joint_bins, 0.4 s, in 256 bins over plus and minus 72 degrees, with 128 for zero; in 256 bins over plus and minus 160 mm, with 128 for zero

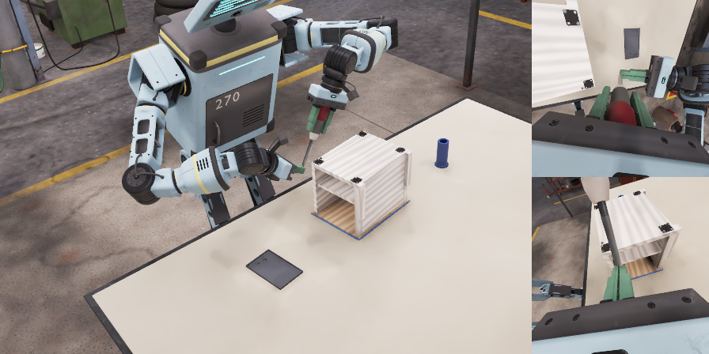R joints 68 40 -59 110 -85 56 -37, 437 -30 237, 0 82 -57, 100 0 0, 1. L joints 113 35 -84 107 -73 71 61, 440 41 350, -2 -47 -88, -17 -87 46, 36. Torso joints 475. Base. Camera 1652 -916 1272, -69 44 -57, 59 80 -10

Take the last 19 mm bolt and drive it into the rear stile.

128 128 128 128 128 128 128 0 131 129 123 128 130 125 174 60 128 128 128 128
